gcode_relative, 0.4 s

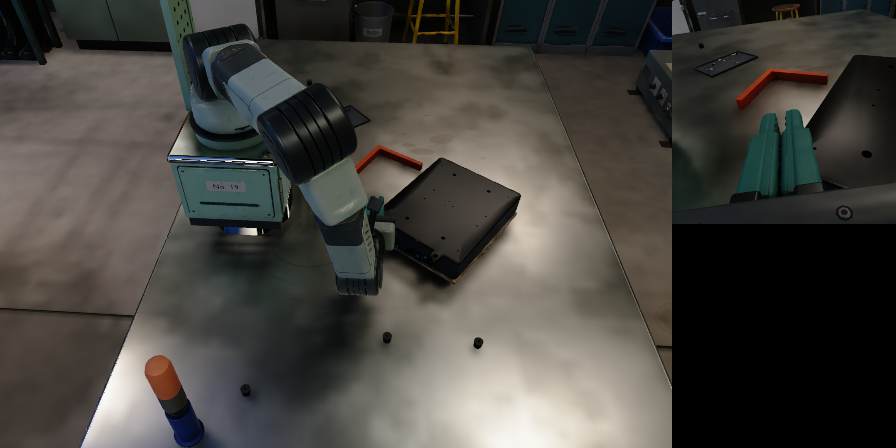R 290 -82 99, 12 98 -16, 99 -11 8, 6. Camera 266 -872 831, -5 70 -71, 100 7 -1

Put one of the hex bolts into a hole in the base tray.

G91 G1 X-0.1 Y0.1 Z-6.2 A0.0 B-0.5 C0.0 S5.4
